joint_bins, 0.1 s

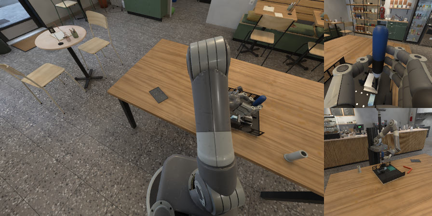R joints -27 42 -28 120 -99 80 -138, 519 -253 207, 3 -99 -13, -100 -3 1, 25, tips 0 -24 175, 30 25 177, 0 25 177, -30 24 178. Torso joints 690. Base. Head 12 56. Camera 10 171 788, 55 12 -83, 21 -98 0

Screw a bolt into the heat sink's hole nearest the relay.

128 129 129 128 128 127 130 17 128 128 128 128 128 128 128 128 128 128 128 128 128 128 128 128 128 128
